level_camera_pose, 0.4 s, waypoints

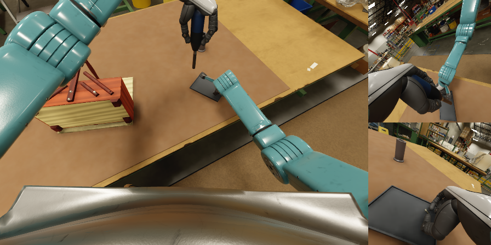R 160 592 477, -19 97 17, 67 0 74, 5, tips 18 32 106, 18 62 108, 7 43 74. L 40 293 419, 0 100 -2, -100 0 4, 28, tips 16 -19 124, 23 -61 125, 7 -61 125. Base. Camera 1352, 0 89 46, 100 0 0
R540648369481597517567500574005t500500500i500500500m500500500 L510573355500600498400500504028t500500500i500500500m500500500 B500500500

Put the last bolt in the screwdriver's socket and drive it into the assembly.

R539649368481597517567500574006m500500499 L510573355500600498400500504012t500487498i498509497m500508496
